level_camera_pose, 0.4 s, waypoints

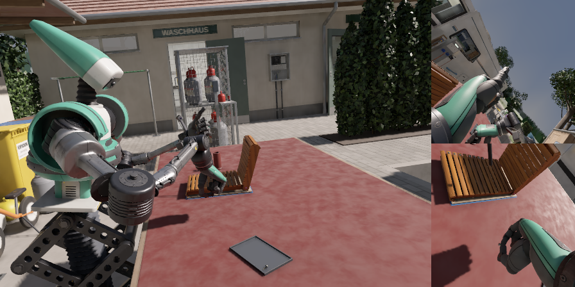R -68 414 954, -26 96 -10, 70 26 66, 0, tips 17 39 106, 19 51 108, 7 45 63, -10 43 56, -22 42 51. L -94 178 1159, -11 -29 -95, -95 31 1, 0, tips 67 -95 79, 22 -45 78, 5 -41 76, -11 -37 74, -29 -44 76. Base. Camera 481, -2 22 97, 100 9 0
R483603489474596490570526566000t500500500i500500500m500500500r500500500l500500500 L477545540489471405405531501000t500500500i500500500m500500500r500500500l500500500 B500500500

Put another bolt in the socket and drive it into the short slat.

R481599492436576511556537574000t502518488i504483487 L462543525471462412412547508000t499499500i500499496m500499495r500500495l500500499
